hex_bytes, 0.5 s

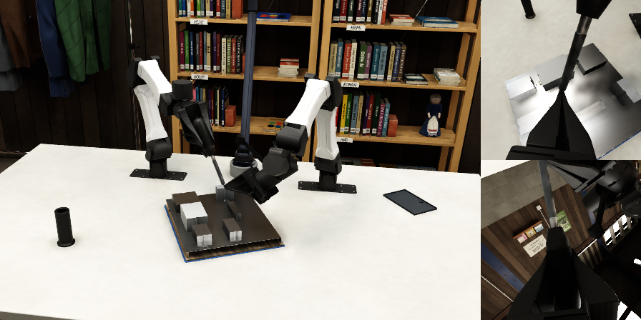R -84 529 1347, 40 -3 -91, 88 -24 40, 32. L -25 644 1306, -77 64 10, 28 20 94, 1. Camera 791, 1 40 92, 100 -2 0

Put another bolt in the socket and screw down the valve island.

7FB8037F9903801874B398098127F98A080D7FCFFF
